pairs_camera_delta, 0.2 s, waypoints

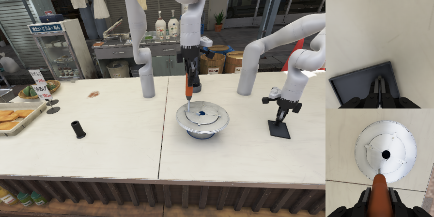R 117 -127 681, 8 82 57, 6 57 -82, 31. L 574 65 780, 8 81 58, 62 -49 61, 2. Camera 574, -8 -81 -58

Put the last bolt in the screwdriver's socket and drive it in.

R: position x=+0 y=+4 z=+3 rotation rx=-0.2 ry=+0.1 rz=-0.2 grip=-10 | L: grip=-2
